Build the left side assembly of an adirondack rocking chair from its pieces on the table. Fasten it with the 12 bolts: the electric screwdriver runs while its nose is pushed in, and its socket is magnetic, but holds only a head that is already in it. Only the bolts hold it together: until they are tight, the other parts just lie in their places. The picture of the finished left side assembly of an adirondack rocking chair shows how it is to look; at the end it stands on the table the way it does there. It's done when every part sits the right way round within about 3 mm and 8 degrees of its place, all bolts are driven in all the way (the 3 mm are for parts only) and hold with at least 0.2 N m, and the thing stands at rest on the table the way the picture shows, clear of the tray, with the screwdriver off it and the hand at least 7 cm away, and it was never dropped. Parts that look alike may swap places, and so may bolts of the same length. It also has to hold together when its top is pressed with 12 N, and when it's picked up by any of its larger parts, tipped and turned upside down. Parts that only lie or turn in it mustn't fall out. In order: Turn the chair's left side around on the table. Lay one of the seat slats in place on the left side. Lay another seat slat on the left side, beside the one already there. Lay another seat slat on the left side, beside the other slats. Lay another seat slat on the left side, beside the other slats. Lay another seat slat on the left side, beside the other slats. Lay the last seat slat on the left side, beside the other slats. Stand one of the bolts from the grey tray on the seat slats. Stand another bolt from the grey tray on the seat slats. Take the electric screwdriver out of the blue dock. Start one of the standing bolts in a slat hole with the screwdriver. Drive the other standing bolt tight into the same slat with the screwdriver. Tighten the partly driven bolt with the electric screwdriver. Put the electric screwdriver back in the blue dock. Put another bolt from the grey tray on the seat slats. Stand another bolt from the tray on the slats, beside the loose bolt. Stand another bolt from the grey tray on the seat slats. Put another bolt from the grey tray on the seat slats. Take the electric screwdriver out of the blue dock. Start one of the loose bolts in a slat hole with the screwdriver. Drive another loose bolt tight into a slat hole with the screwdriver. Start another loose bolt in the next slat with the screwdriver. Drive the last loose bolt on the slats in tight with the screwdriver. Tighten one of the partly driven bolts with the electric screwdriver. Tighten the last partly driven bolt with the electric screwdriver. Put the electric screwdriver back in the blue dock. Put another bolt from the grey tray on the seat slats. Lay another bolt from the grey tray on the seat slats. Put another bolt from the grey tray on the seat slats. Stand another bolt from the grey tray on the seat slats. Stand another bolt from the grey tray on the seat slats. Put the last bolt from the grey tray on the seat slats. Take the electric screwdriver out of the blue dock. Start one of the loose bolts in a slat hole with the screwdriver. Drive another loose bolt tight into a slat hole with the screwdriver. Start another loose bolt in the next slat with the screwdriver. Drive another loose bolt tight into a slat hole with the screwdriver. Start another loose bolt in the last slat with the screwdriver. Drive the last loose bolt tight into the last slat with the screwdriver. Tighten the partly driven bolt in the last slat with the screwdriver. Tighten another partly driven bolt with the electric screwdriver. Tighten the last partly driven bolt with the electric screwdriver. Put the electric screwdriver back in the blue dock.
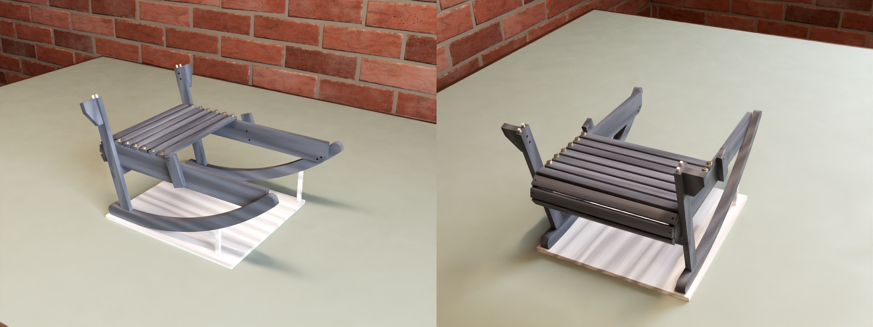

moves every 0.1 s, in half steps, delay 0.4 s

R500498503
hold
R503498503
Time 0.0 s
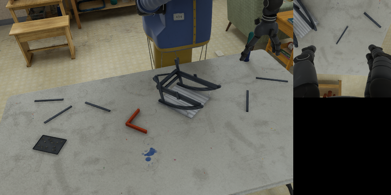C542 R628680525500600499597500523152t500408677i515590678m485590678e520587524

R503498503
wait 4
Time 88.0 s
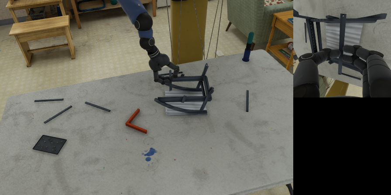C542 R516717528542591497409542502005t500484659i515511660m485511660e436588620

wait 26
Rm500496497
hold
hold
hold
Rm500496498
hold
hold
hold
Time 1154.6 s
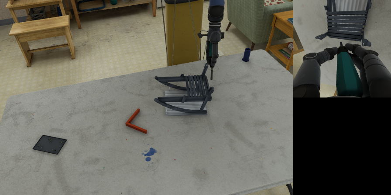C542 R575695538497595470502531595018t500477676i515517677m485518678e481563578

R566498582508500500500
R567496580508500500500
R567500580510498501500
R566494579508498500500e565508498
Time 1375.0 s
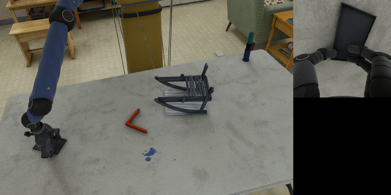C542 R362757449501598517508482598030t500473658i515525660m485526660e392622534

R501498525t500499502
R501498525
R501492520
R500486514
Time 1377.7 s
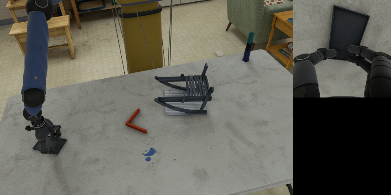C542 R361754452500600509513491599030t500473659i515525660m485526660e367607538

R503494500493504499500
hold
hold
hold
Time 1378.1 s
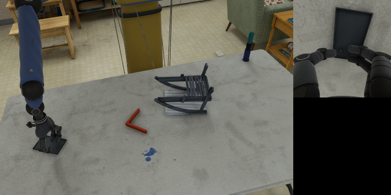C542 R361753449499600497519503598030t500473659i515525660m485526660e354603543

hold
hold
hold
hold
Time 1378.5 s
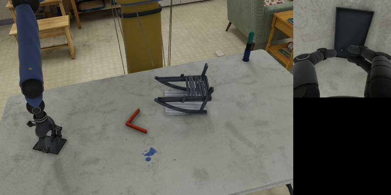C542 R362752449499600493521507598030t500473659i515525660m485526660e352603545

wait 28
Rt500507500i500493500m500493500
R502496504500506500500t500512500i500488500m500488500
R503500503500512500500t500511500m500489500
R503502503500520503500t500500499i500499499m500499499
R506504503500526503500t500501498i500498498m500499498
R507504501500528500500t500504497i500496497m500497498
R506506503500524500500i500495498
R503504503500518500500m500496499
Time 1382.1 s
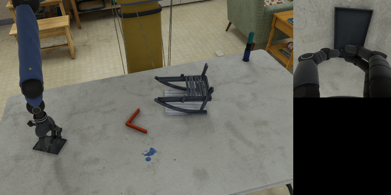C542 R362752449499600493525507596010t500483659i515516661m485516660e352603545

R500500503500510500500t500502500i500497500m500497500
R500496503t500502500
Rt500502500i500498500m500498500
Rt500498503i500503502m500502502
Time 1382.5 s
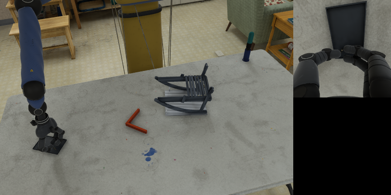C542 R363754449497600494543507590004t500486656i515512658m485514658e354606545

hold
hold
R500496503500502500500
R500500503
R501504501
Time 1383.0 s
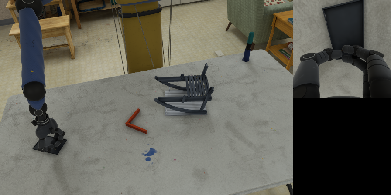C542 R362755449497600494547507588000t500488657i515510658m485511658e354607545

R501508501
R501508501
R502508504
R503506506
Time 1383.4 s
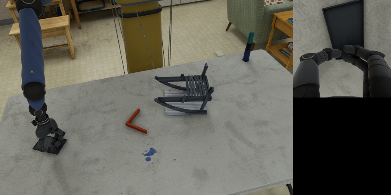C542 R362755449497600494548506587004t500486659i515513660m485513660e355608545

R502502504
R501500501
hold
hold
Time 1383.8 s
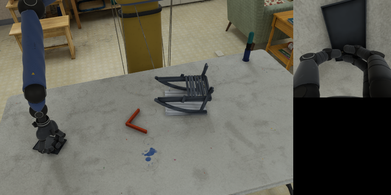C542 R362758448497600495548506587004t500486659i515513660m485513660e356610544

hold
Ri500501501m500501501
hold
hold
